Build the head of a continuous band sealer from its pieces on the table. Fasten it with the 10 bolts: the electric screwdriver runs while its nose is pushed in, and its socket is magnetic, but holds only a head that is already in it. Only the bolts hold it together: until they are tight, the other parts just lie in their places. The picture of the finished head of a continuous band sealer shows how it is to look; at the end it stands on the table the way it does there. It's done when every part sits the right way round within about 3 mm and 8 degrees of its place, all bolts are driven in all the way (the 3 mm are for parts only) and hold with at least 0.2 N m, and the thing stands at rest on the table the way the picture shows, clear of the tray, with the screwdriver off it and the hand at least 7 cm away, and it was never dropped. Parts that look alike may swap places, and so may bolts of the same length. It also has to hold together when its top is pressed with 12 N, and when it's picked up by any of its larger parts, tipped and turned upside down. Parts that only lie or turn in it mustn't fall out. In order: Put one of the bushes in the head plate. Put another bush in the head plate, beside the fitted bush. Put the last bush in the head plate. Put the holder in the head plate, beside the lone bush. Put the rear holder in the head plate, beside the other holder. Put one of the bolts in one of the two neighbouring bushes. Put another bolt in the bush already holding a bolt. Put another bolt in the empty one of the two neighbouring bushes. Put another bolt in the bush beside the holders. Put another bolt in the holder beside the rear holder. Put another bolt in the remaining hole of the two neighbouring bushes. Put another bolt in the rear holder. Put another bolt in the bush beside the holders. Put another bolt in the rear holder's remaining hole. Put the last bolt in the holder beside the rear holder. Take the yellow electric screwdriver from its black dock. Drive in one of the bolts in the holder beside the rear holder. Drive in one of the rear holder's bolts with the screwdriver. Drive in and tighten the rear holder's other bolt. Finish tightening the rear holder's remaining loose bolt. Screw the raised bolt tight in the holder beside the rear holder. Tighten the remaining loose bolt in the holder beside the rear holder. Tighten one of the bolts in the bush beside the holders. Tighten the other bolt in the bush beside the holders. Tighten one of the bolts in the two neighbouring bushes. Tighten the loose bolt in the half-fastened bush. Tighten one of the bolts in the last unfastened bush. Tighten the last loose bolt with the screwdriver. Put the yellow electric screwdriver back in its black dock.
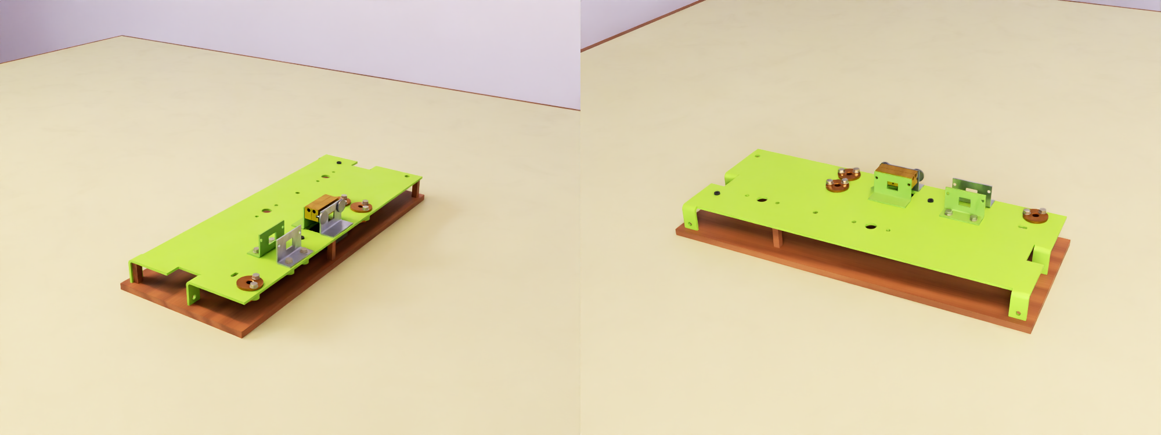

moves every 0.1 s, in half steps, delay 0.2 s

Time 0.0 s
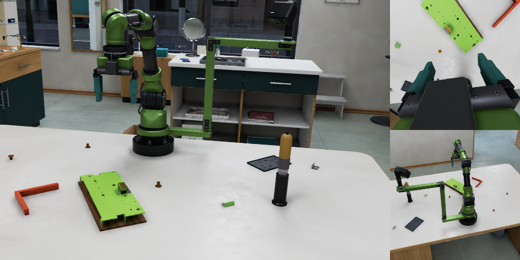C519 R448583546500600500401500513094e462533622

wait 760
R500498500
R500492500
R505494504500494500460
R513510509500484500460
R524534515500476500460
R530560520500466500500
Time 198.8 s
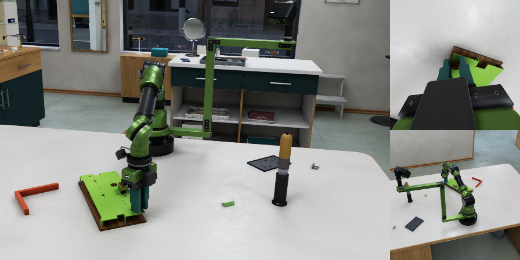C519 R469652511500600500442500419020e472567583

R500498500
R500488500
R500480500
R500476500
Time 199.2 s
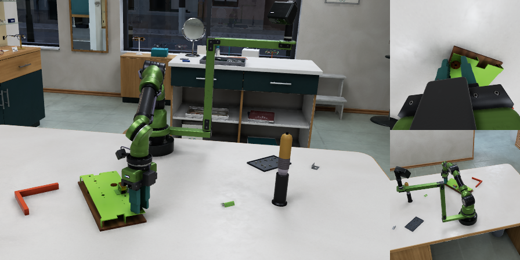C519 R469652511500600500442500419026e472567583

R500480500
R500488500
hold
hold
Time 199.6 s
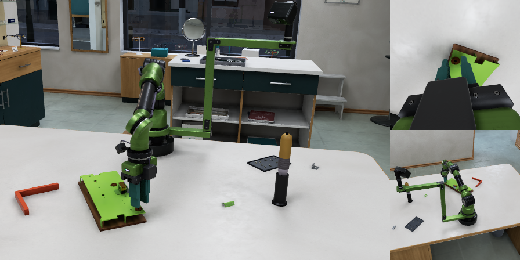C519 R469647511500600500442500418026e472565584

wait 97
R500498500
R500490503
R508482509500502500500
R524480524500506500500
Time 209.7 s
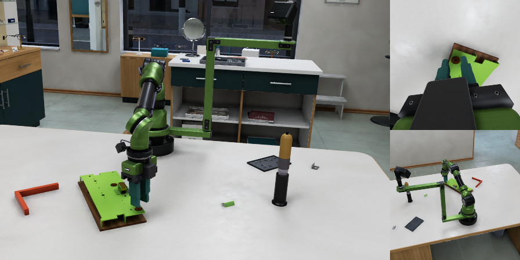C519 R469646511500600500442500419026e472565585

R544482541500512500500e532460533
R561490555500516500500
R570496563500518500513
R572498567503518500500
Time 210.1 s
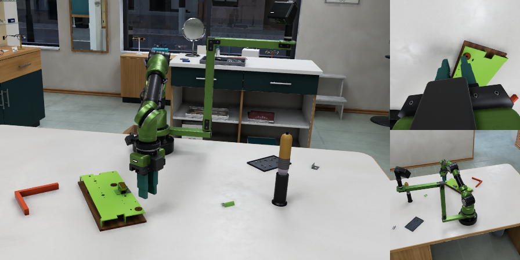C519 R476643517500600500437500422026e475559589

R573498565503518500500
R576500565503520500500
R577500564501524498500
R577500561501524498500
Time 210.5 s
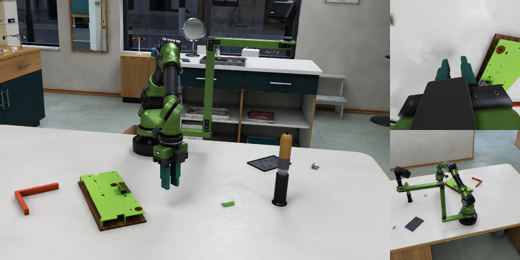C519 R492642531500600500427501432031e483550599

R578500559504524498500
R581500559504526498500
R582500558506528500500
R583498553507528498500
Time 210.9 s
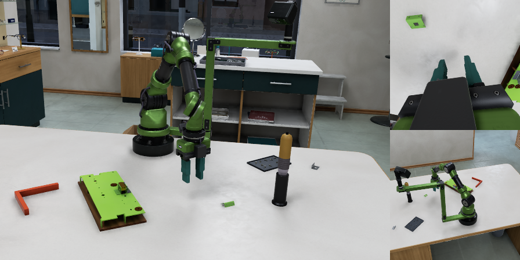C519 R508642545502600502416502446039e490545607

R585500552508528497500
R588500552508528497500
R588500552510528498500
R588502552512530495500
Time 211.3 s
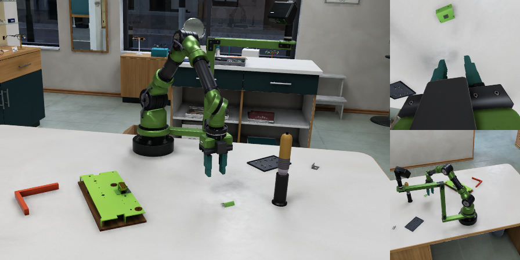C519 R527642556504600506406506466039e497544613

R588502552514530493500e515510497
R588502554517528496500
R586500556518526494500e512514489
R587500562521526494500
